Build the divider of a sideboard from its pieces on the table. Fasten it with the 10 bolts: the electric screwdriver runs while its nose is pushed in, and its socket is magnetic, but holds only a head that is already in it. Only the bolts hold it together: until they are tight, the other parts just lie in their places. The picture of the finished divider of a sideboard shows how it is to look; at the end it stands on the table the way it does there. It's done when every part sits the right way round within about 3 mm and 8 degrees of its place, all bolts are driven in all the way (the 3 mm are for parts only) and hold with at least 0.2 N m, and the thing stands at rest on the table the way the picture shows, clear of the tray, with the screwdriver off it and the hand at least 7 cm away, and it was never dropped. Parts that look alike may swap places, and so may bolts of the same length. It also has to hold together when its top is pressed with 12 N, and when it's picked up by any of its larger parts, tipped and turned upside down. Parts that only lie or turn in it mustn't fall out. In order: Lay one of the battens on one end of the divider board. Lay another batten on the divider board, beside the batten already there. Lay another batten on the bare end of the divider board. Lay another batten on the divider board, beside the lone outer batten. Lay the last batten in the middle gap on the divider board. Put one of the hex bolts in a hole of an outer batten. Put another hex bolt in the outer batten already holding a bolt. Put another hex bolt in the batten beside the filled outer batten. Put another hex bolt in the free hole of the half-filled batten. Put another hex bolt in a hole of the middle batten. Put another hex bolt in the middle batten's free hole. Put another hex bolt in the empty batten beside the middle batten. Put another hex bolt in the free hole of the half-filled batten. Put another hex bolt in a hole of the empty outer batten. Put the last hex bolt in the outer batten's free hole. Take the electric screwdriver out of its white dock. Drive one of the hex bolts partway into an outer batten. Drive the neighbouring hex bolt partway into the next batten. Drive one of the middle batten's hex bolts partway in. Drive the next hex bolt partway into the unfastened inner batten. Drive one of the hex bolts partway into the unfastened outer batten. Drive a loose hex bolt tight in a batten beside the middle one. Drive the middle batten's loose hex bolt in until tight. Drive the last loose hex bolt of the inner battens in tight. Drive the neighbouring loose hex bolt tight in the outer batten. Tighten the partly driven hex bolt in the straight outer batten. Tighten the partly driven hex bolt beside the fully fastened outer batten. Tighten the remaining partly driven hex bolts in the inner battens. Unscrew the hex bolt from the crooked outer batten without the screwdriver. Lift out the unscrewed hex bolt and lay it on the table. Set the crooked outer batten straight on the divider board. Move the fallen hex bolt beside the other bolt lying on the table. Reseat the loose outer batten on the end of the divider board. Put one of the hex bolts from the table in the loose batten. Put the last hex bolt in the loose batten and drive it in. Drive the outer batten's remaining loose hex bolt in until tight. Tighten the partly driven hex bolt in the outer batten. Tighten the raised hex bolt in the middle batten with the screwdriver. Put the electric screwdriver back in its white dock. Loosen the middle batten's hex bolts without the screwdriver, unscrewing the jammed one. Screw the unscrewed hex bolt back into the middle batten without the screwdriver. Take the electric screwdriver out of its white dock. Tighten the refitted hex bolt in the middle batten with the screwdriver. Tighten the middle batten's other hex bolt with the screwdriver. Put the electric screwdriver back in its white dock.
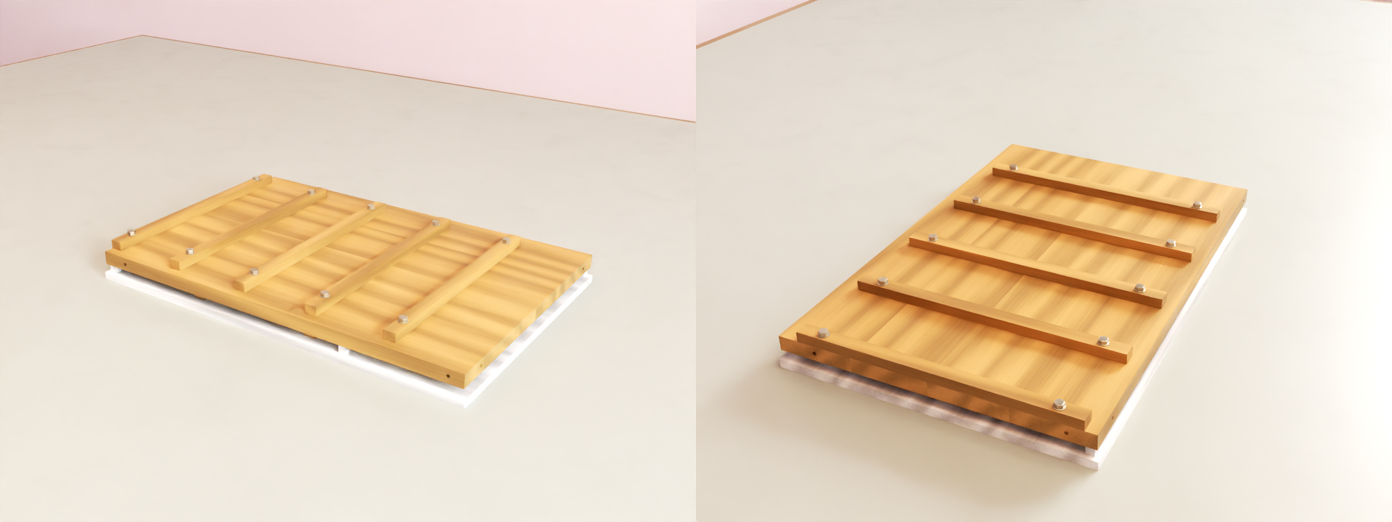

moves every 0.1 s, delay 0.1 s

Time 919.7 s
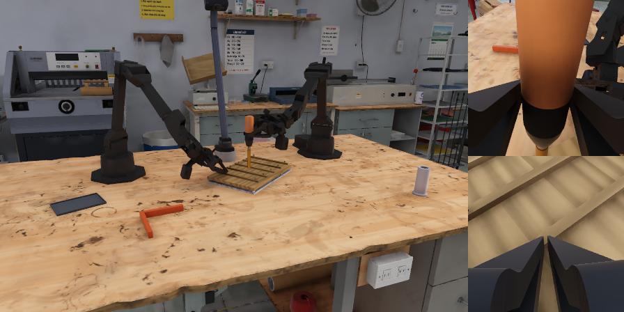C517 R498611551573563527530506405003 L511574539414533460459505591030

hold
hold
hold
hold
hold
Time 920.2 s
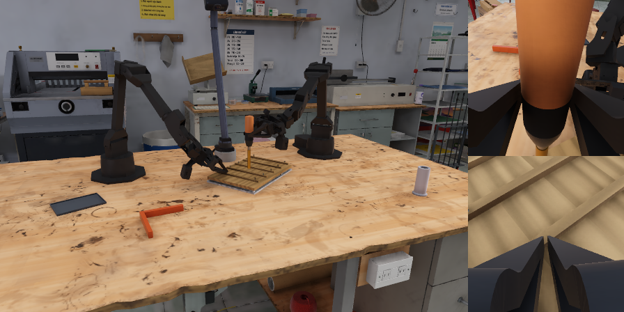C517 R498611551573563527530506405003 L511574539414533460459505591030

R506484498499501496500
R510470497499500494500
R511460497499500493500
R510454498
R507461499
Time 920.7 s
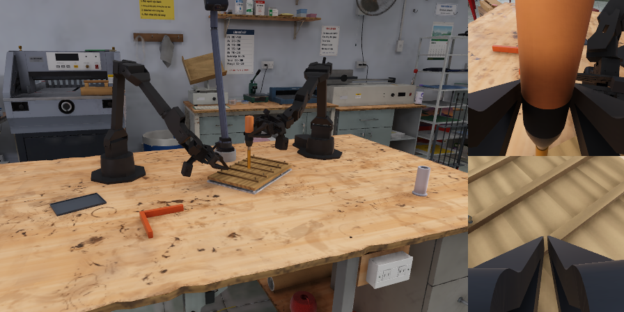C517 R499606551574562527530507405003 L511574539414533460459505591030

hold
hold
R505484499499499496500
hold
R505484499
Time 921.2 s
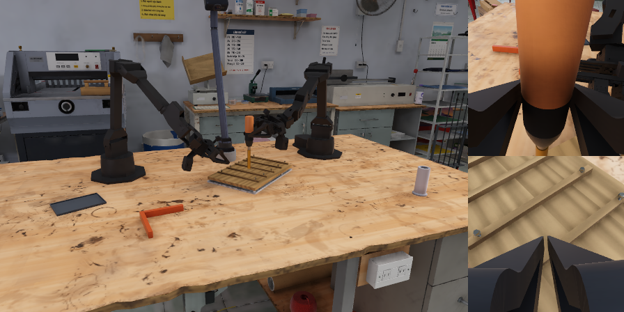C517 R499602551574561528530506405003 L511574539414533460459505591030

hold
hold
hold
hold
hold
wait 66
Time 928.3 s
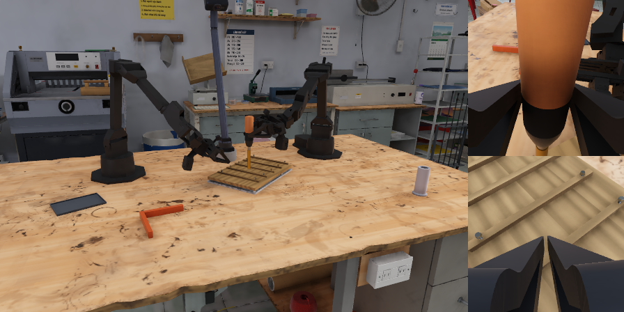C517 R500601551575560528531506405003 L511574539415533460459505591030

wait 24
L500486499
R506486498499499496500 L509488501498498501500
R509484497500498495500 L521491503498496501500
R513484497500491495500 L525491503
R514488497499483495500 L520481501497496503500
R514495498499474497500
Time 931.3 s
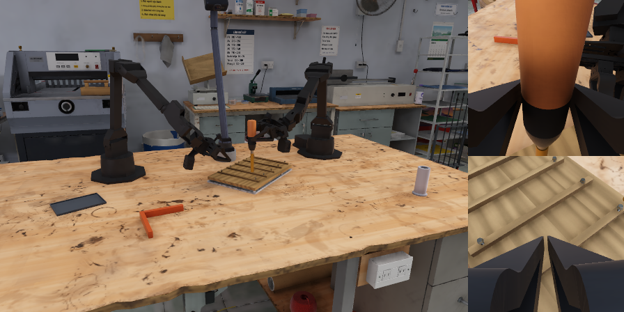C517 R502599551575558532536505407003 L516578540416535458457504590030

R513498499498467497500
R511502499497467498500 L500476502
R508507499497471498500
R505511499498481499500
R503513500
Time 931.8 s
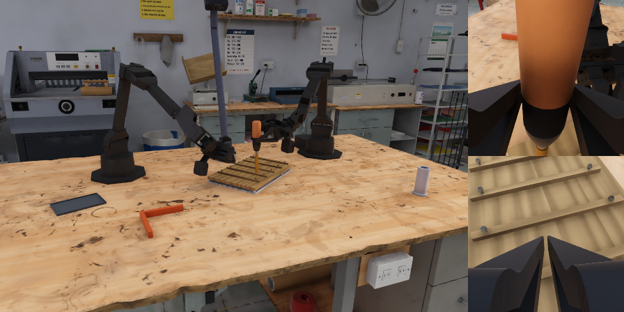C517 R505601551559558556567503426003 L518578540417535457455504589030

R503510499499496499500
R503506498499499499500
R504501498
R504498497
R504498498499500499500
